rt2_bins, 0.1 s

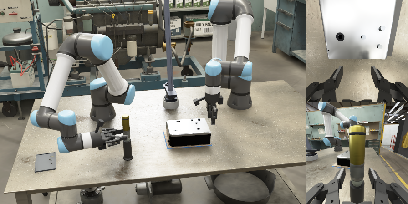R 537 -329 136, -18 98 -1, 98 18 0, 56. L 416 138 115, 0 0 -100, -100 3 0, 66. Camera 2127 -376 1045, -90 11 -43, 14 99 -3

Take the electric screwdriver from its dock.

0 128 131 128 128 128 128 88 128 128 128 128 128 128 58
